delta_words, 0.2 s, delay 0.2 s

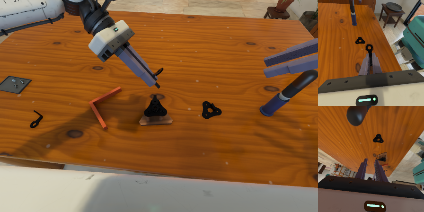R 274 241 272, -63 72 30, -35 9 -93, 28. L -22 309 291, 65 68 -34, -24 -24 -94, 10. Base. Head 4 57. Camera 465, 0 84 55, 100 0 0

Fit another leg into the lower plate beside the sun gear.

R right 64 up 32 away 2 tipnear 6 tipright 12 L left 42 down 23 near 41 tipnear 2 ccw 13 tipleft 28 close 10 B500500500
